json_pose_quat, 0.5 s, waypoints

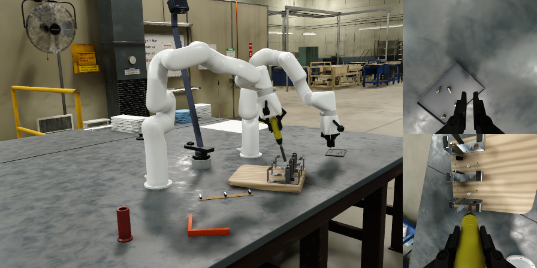R 371 125 232, 26 11 -96, -87 -41 -28, 33. L 402 604 72, 11 -3 -99, -45 -89 -3, 11. Camera 1361 -1286 538, -71 68 -19, 69 72 -4
{"right": {"position": [0.371, 0.125, 0.232], "rotation": [0.114, -0.836, 0.530, -0.081], "gripper": 0.033}, "left": {"position": [0.402, 0.604, 0.072], "rotation": [0.000, -0.971, 0.231, -0.057], "gripper": 0.011}}

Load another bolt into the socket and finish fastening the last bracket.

{"right": {"position": [0.374, 0.128, 0.221], "rotation": [0.115, -0.836, 0.530, -0.081], "gripper": 0.000}, "left": {"position": [0.391, 0.657, 0.060], "rotation": [0.000, -0.991, 0.131, -0.004]}}
